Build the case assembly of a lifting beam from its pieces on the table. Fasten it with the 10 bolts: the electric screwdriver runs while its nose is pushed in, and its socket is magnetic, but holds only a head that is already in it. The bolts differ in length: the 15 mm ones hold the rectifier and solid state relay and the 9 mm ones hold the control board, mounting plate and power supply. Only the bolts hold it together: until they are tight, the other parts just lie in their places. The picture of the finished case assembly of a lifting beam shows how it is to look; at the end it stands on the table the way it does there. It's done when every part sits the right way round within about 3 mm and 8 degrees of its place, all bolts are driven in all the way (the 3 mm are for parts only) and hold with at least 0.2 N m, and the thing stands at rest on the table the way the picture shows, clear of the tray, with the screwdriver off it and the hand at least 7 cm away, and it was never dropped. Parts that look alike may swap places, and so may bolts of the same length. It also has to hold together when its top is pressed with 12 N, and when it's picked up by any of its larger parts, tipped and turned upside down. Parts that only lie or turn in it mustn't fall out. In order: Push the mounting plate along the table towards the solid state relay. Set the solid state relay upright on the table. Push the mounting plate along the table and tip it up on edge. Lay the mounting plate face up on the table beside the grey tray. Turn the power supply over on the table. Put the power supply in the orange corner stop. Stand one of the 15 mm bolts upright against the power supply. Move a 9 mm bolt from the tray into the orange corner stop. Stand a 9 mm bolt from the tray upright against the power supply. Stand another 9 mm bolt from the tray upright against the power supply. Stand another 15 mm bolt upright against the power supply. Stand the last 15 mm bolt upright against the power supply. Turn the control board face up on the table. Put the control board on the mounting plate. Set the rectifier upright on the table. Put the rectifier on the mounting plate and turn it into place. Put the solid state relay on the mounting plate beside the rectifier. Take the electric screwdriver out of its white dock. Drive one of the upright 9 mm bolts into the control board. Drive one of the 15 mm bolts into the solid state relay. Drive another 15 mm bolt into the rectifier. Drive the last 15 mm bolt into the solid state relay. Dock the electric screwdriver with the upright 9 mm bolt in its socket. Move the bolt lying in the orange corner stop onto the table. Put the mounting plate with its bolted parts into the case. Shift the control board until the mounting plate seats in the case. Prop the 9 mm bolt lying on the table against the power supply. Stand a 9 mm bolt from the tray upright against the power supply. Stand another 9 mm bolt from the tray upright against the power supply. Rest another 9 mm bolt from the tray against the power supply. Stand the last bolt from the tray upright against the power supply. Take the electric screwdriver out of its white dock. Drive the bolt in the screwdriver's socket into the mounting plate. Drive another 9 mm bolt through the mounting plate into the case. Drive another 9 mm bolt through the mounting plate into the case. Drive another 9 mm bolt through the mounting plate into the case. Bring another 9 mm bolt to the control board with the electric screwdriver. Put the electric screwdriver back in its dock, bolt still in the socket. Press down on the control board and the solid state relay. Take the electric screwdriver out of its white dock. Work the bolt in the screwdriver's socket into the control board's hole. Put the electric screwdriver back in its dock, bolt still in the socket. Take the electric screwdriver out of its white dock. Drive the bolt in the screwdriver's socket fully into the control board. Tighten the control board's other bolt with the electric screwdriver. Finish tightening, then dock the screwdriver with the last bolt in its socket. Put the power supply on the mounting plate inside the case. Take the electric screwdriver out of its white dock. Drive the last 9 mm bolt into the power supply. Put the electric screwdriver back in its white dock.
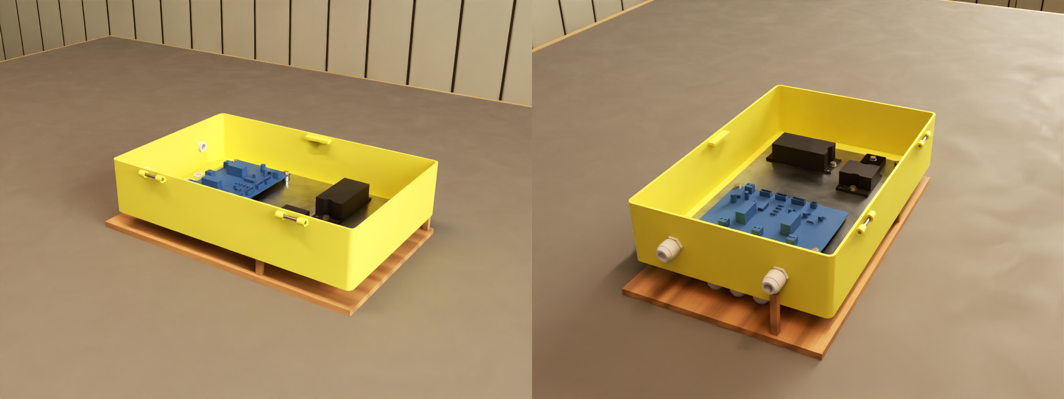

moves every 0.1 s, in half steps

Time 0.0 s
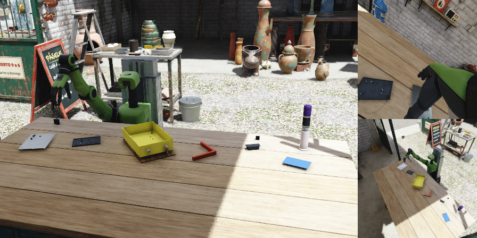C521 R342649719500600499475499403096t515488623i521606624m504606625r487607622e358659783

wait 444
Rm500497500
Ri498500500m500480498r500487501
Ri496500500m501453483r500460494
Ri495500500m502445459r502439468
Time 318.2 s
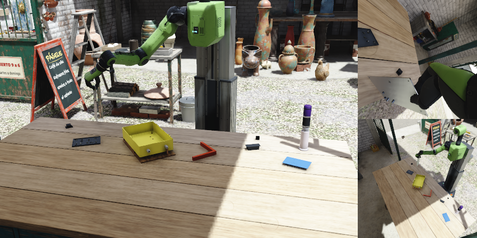C521 R367649772485590541408503461000t516528624i521539621m505538619r490543556e438615824

R457492474484516499500
R459494475484516499500
R461492474484516499500
R466492474484516499500
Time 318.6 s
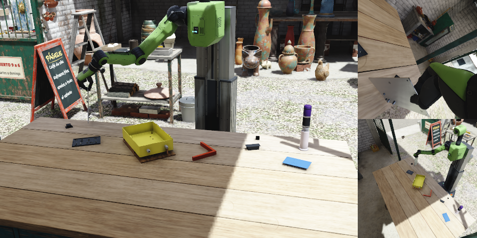C521 R359649766491594532404501472000t516528624i521539621m505537619r490543556e435611815

R468492475482516500500
R471494476482516500500
R473492475484516499500
R474492473484516499500
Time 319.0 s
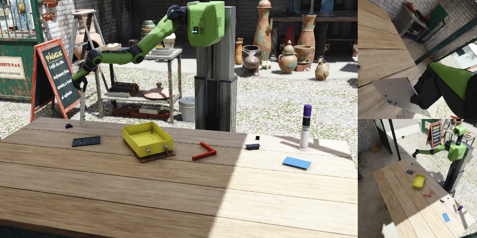C521 R353648761496598521401499483000t516528624i521539621m505537619r490543556e432608807

R476492472482516500500
R478494473482516500500
R480494472482514500500t499532487
R483494473482514500500
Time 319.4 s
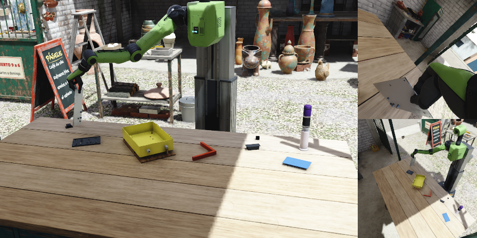C521 R348648755499600509400499494000t516527624i521539621m505537619r490543556e430603801

R485492474484514499500
R489492476485512501500
R494494483489508501500
hold
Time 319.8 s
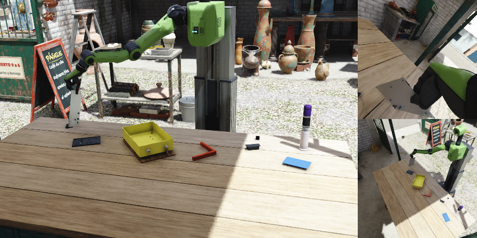C521 R346648750500600500400500502000t516527624i521538621m505537619r490543556e430600797

hold
hold
hold
hold
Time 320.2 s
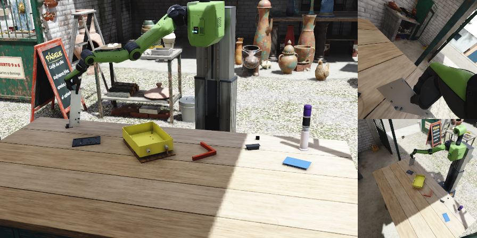C521 R346648750500600500400500501000t516527624i521538621m505537619r490543556e430600796

R501496497498500501500
hold
hold
hold
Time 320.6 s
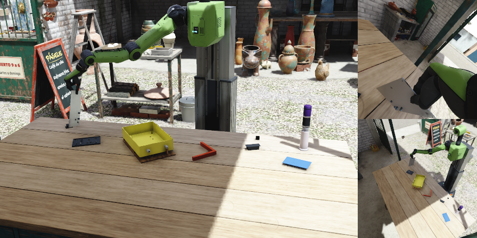C521 R346648750499600500400499502000t516527624i521538621m505537619r490543556e430600797

hold
hold
hold
hold
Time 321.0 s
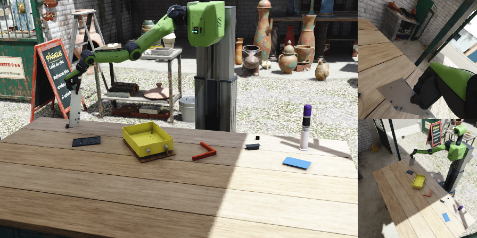C521 R346648750499600500400499502000t516527624i521538621m505537619r490543556e430600797

hold
hold
hold
hold
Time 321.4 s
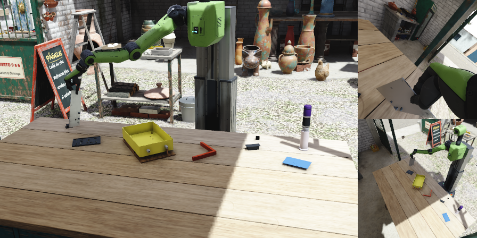C521 R346648750499600500400499502000t516527624i521538621m505537619r490543556e430600797

hold
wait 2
Rt500532487
hold
hold
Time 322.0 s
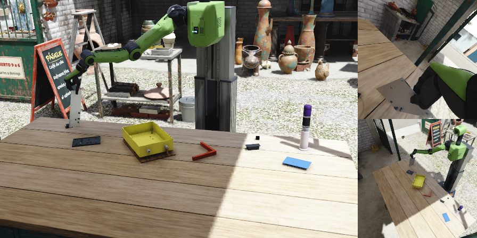C521 R346648750499600500400499502000t516527624i521538621m505537619r490543556e430600797

hold
hold
hold
hold
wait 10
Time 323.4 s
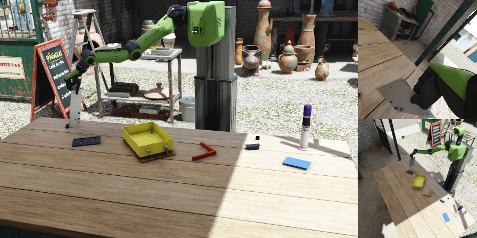C521 R346648750499600500400499502000t516527624i521538621m505537619r490543556e430600797

hold
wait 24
R501498497
R501502497
R502504499
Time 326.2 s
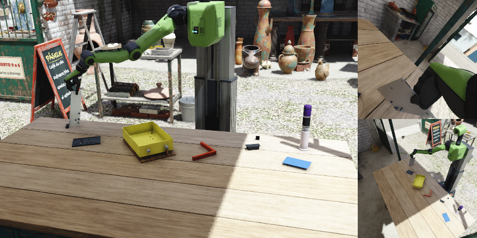C521 R346649750499600500400499501000t516527624i521538621m505537619r490543556e430600796

R502504499
R502504499
R501504497497500499500
R501504497
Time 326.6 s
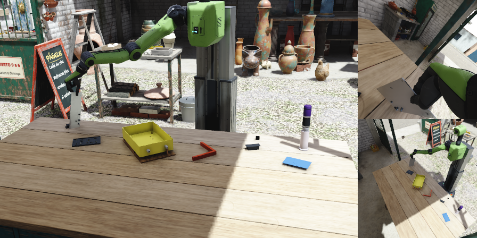C521 R346650750500600499400500502000t516527624i521538621m505537619r490543556e430601796

R501502497
R501500497
R500500496
R500500491496500500500
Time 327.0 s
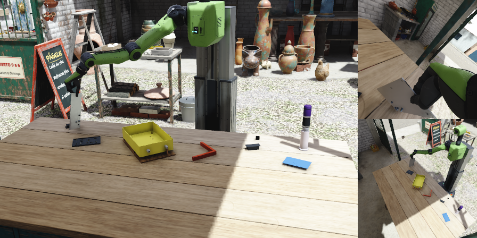C521 R346652750500600499400500501000t516527624i521538621m505537619r490543556e430600796

R500500487494500501500
R499500485
R499500485496500500500
R498502487496500500500
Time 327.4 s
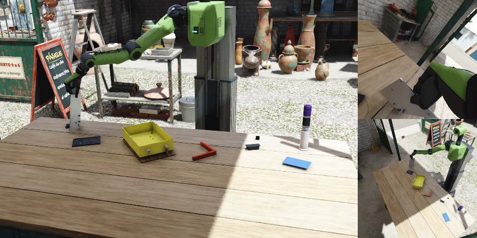C521 R345652747500600496400500502000t516527624i521538621m505537618r490543556e430600794

R498502487496500500500
R498502487496500500500
R498504487496500500500
R498504487496500500500
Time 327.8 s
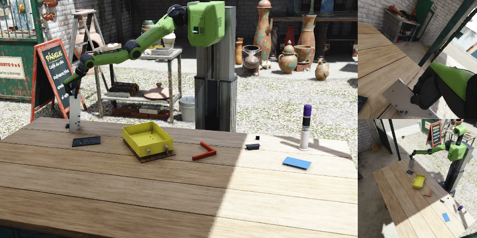C521 R345652745500600493400500502000t515527624i520538621m505537618r490543556e430598792

R500504487496500500500
R499504485494500501500
R498504486
R497504488496500500500
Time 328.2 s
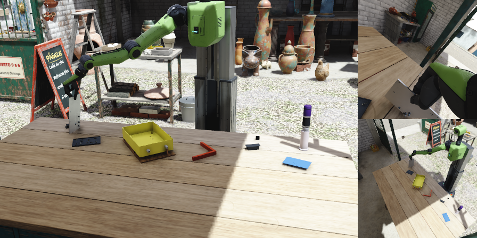C521 R345653742500599490400500502000t515527624i520538621m505537618r490543556e430597790

R498504487496500500500
R498504487494500501500
R498504487
R497504488496500500500i494485490
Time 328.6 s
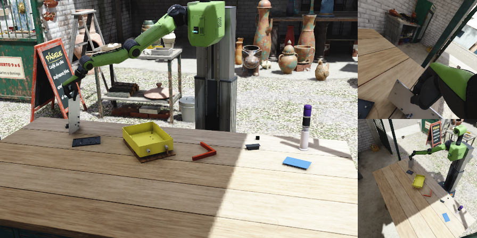C521 R344654739500599487400500502000t515527624i520538620m505537618r490543556e430595788

R498504487496500500500m498490492
R498504487494500501500
R498504487494500501500
R498504487494498501500t501533487
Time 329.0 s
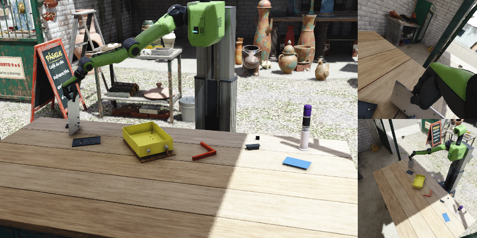C521 R344655737500599484400500502000t515527624i520538621m505537618r490543556e429593786

R499502489
hold
hold
hold
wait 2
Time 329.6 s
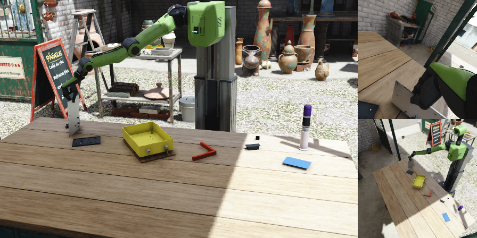C521 R344655736499598483400500501000t515527624i520538621m505537618r490543556e429592785

R500500500t500531489i495487491m499491493
R497500499498502501500t500514496i498494496m499496497
R495500498496504500500t500499500i500501500m500501500
R495500498t500498500i500501501m500502500
R499500498t500500499
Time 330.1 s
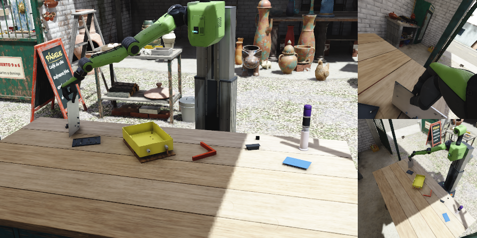C521 R343655735499598481400500503000t515524624i520539621m505538618r490543556e429590784

R507502497501498497500t500499499i500501500m500502500
R514506493505496496500t500498499i501502500m501503500
R520508491506496495500t500492500i503523503m501521505r500499504
R525510493507494497500t500495501i503524504m501522506r500499505
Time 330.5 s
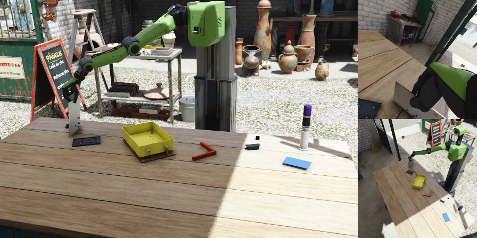C521 R346656734502599483400502501009t515521623i522545622m506544619r490542557e429591783

R531514492506494499500t500495501i502523503m501522505r500499506
R537518489505492502500t500489500i500520501m500522503r500499505
R545522488505490502500t500487500i500516501m500518502r500499505
R549524488504490503500t499488500i500511500
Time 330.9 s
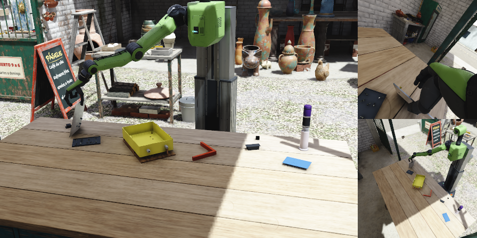C521 R353660733502599487400502495052t516508624i523575625m507575625r490541564e434601787

R551526487502488504500
R553530486501488502500
R553534486499486503500t499501500
R551538487499486503500t499504500
